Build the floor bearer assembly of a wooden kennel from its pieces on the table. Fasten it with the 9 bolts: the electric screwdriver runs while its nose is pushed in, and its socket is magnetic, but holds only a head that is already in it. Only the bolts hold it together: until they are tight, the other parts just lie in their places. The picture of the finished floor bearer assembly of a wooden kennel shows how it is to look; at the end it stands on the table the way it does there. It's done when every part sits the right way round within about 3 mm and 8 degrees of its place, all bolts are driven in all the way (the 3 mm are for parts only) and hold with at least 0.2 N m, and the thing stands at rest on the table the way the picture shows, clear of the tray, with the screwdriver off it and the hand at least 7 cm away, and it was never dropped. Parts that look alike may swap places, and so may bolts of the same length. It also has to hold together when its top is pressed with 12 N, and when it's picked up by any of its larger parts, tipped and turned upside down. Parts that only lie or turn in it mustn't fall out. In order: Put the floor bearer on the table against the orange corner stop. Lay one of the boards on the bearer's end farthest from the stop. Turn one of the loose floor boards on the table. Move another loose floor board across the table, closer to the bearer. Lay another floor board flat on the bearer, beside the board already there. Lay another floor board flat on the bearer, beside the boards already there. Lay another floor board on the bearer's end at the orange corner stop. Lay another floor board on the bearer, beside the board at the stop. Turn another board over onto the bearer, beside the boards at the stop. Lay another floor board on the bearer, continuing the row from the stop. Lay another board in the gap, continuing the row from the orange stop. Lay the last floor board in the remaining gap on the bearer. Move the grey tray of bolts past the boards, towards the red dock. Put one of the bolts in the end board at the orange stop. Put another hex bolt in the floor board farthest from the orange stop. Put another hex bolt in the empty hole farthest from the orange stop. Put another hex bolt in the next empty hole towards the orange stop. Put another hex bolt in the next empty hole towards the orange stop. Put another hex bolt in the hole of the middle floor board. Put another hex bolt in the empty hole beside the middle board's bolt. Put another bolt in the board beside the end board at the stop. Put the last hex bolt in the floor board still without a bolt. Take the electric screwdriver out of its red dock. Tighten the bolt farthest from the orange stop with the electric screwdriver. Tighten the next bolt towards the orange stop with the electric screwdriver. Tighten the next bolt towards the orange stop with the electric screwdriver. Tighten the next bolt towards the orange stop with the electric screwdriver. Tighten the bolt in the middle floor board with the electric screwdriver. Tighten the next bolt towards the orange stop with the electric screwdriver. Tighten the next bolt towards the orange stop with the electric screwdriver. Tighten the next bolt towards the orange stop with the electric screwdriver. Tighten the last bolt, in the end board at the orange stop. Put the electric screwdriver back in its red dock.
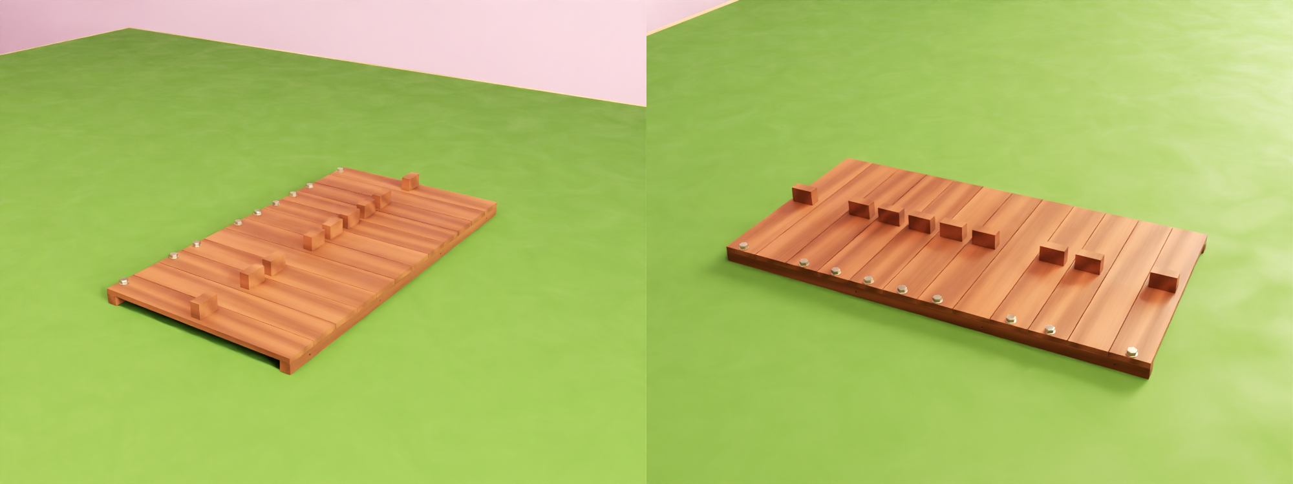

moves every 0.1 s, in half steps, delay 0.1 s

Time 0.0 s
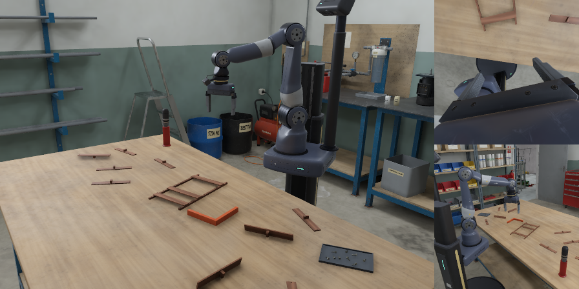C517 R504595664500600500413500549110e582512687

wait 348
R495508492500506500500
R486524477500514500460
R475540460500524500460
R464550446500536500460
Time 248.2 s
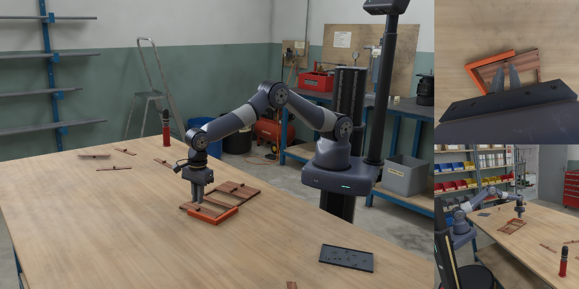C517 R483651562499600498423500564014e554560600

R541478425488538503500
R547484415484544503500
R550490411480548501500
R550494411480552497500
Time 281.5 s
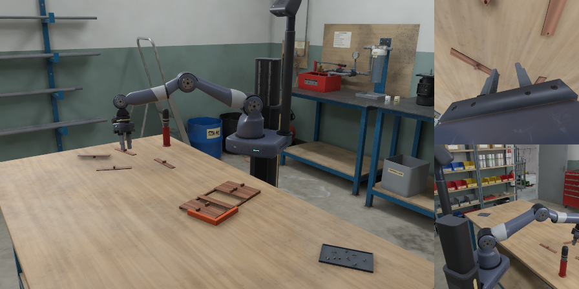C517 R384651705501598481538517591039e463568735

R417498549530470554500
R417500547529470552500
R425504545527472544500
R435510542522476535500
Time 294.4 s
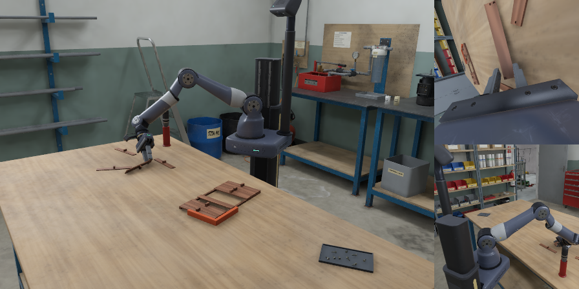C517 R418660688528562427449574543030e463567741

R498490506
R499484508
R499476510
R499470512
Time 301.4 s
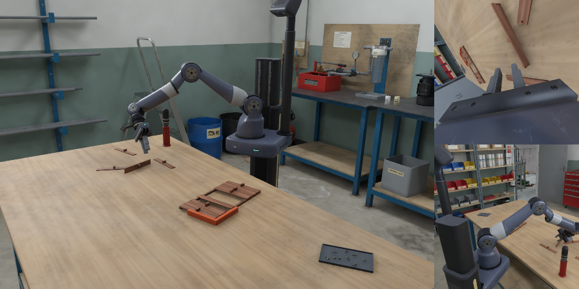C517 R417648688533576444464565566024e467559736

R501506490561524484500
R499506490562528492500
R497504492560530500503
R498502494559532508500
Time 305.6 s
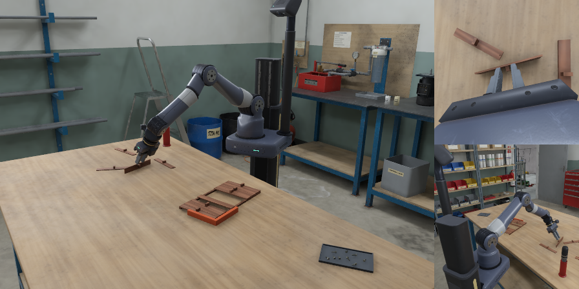C517 R409658675455583534559499581022e486558701

R500514502
R500512502
R500510502
R502508502
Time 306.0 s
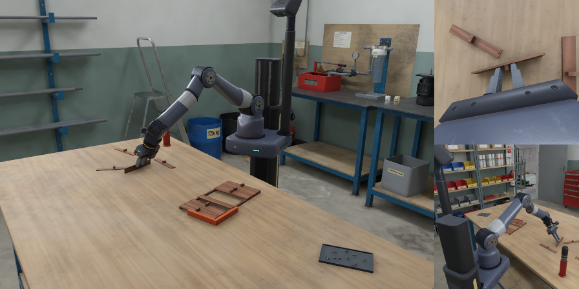C517 R409661675455583534559499581022e485560700

R502506502
R502504502
R500502502
R500502502
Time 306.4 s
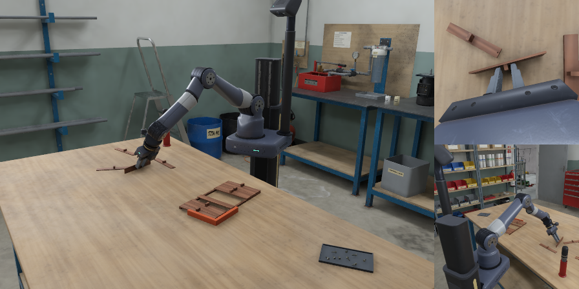C517 R409662675455583534559499581022e485561700

R500500502498500502494
hold
R502498502500500500500
R502498500500500500494
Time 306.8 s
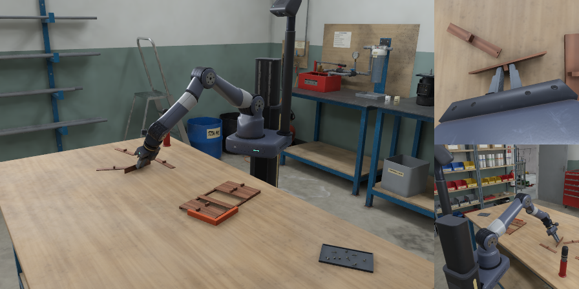C517 R409663675455583533559499581016e485561700

R502498500500500500500
R502498502500500500497
hold
hold
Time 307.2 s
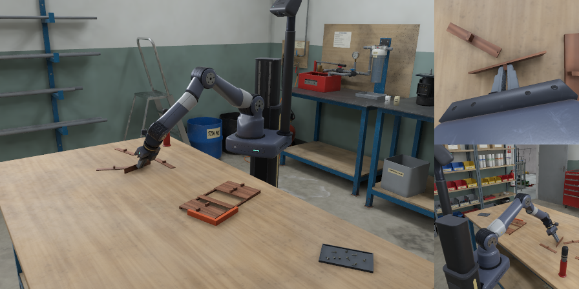C517 R409663675455583533559499581007e485561700

hold
R500498502500500500497
hold
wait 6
R502482502
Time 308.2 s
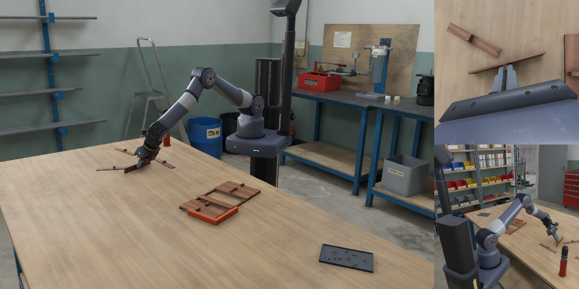C517 R409663675455583533559499581007e485561700

R502458500502496500500
R504436496508480497500
R505422490518460497500
R517420479524446496500
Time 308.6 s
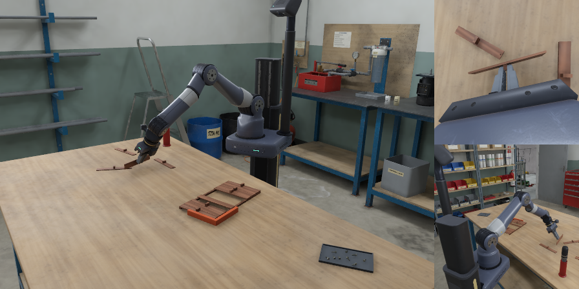C517 R409653674452582532549495587007e489553702

R532426464528440496500
R543444451530440498500
R550464443530440500500
R552480440532440500500
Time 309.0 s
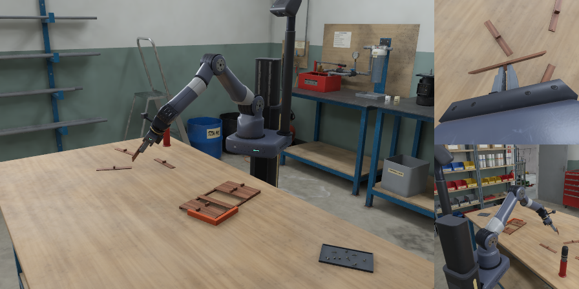C517 R417639665441577525507474596007e499544702

R552488438532440500500
R551494445532442500500
R549496451534442502500
R547496449534442504500
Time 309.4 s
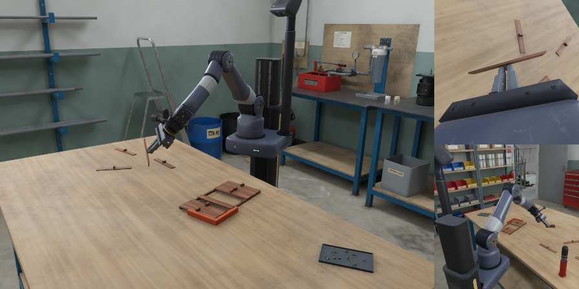C517 R428637652432572514465451580007e507542698

R545494445534444504500
R543496447534444506500
R543498451534444506500
R545498451535444508500
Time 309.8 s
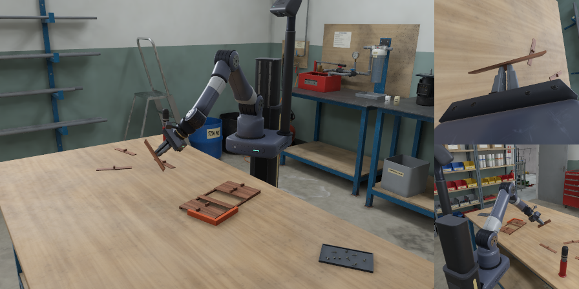C517 R438636640426567501439432542007e513541695

R545500449535444510500
R545500447537444510500
R545502449537444512500
R549500449537444514500
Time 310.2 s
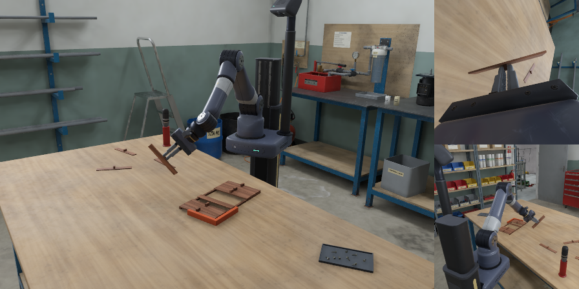C517 R448636629424564487437423494007e518541692

R553500448537446516500
R553498446535446516500
R553498444535446518500
R551498447535446520500
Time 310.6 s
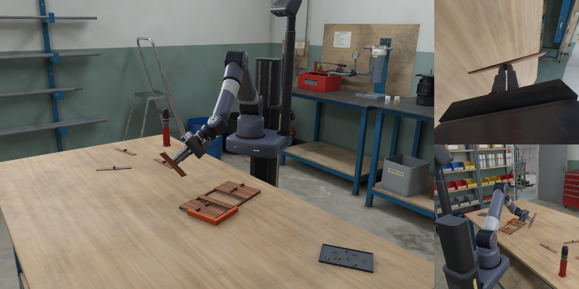C517 R459636617425560472458425449007e524542689

R551500449535448520500
R551500449533448522500
R553498446534446524500
R553496444534448524500
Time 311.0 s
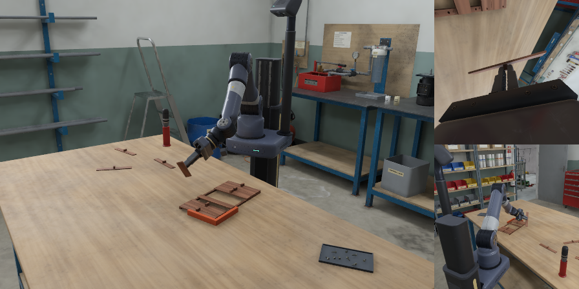C517 R470637604430558459497440420007e528544686

R556494440534448526500
R556500440532448528500
R560508440532446528500
R558526442530448530500
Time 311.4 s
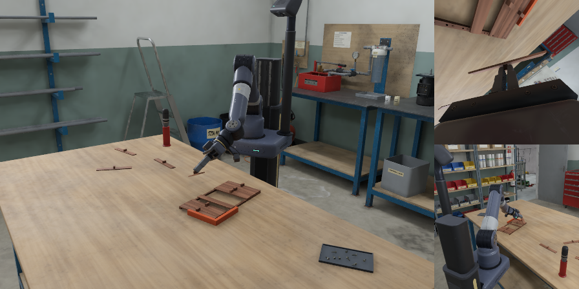C517 R482637591437557447540465415007e532547683

R555544448530448530500
R540558465526452526500
R521560485520462523500
R508554495511476515500
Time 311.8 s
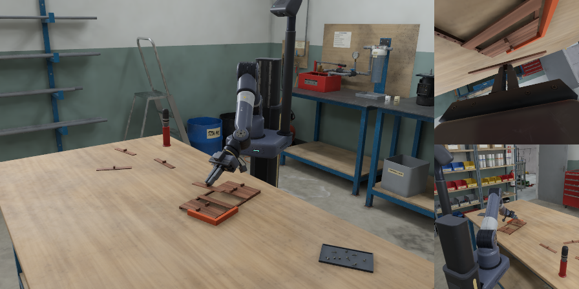C517 R493647581446557437573494432007e534556676

R500540498
R498520502
hold
R500498502500500500500
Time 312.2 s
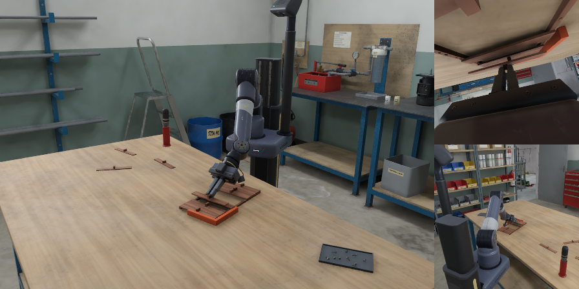C517 R493655580448556435578500438007e533560674

hold
hold
hold
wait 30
R500498502498500502500
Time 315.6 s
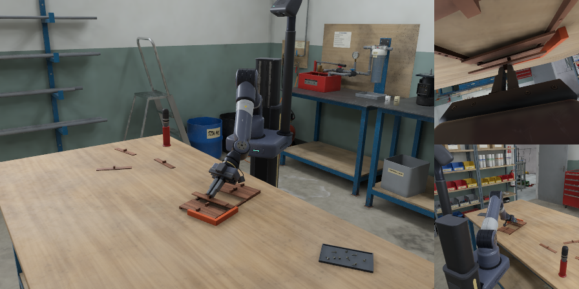C517 R493655580448556436578500438007e533560674

R502500500494500506500
R506502498491498509500
R506500496489498509500
R504498496488498507500
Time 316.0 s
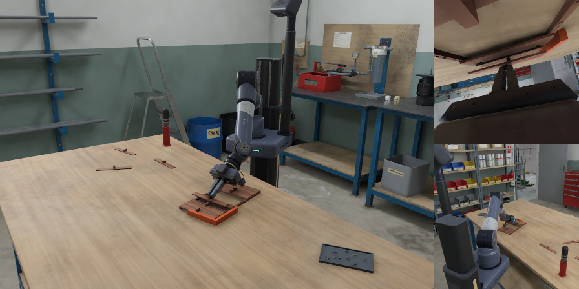C517 R494655579446551433579501438007e534562673

R504498496492498505500
R504500498494498504500
R502504500
R500508502
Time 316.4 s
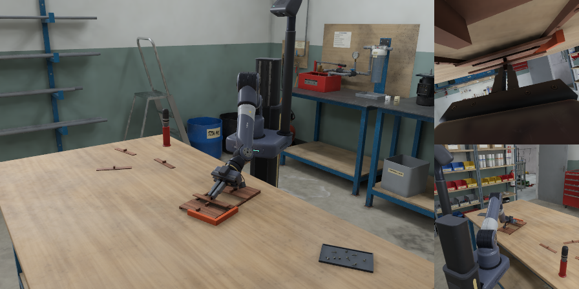C517 R495656578445545429579501439007e534564672

R498506502
R498506504
R498506504
R498506502
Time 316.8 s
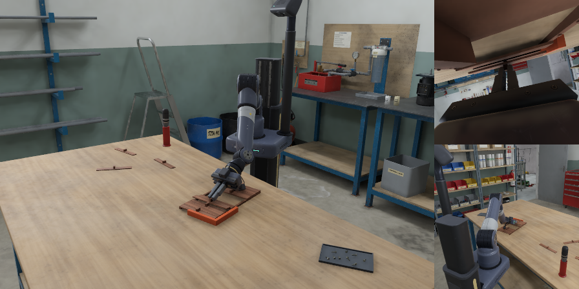C517 R495658578445545429579501439007e534565671

hold
R500500502
R500500504
R500502504
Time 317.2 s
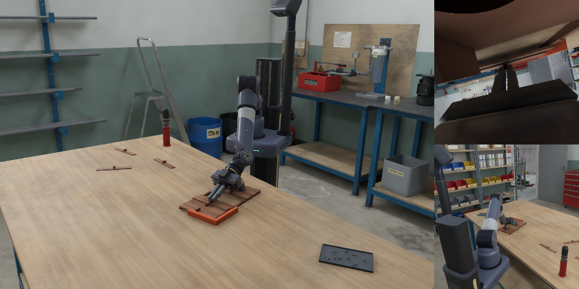C517 R495659578445545429579501439007e534566671

R500500504
hold
R502498504
R502498504
